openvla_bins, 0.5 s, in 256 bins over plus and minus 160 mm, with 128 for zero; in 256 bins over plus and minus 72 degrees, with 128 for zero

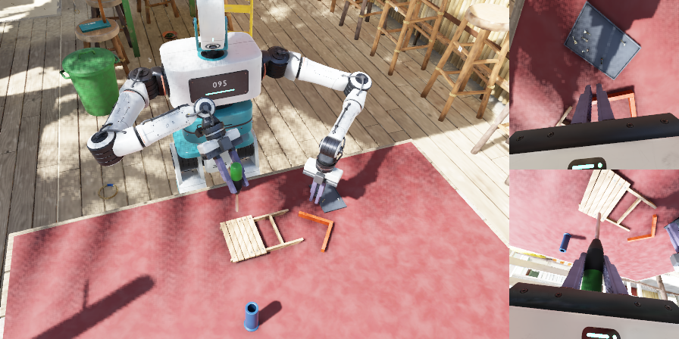R -49 51 1197, 39 90 21, 78 -44 44, 35. L 227 110 1465, -9 71 69, 88 38 -28, 11. Base. Camera 1186, 1 -69 -72

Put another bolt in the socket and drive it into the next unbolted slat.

128 128 128 128 128 128 0 146 134 150 129 150 140 30 128 128 128
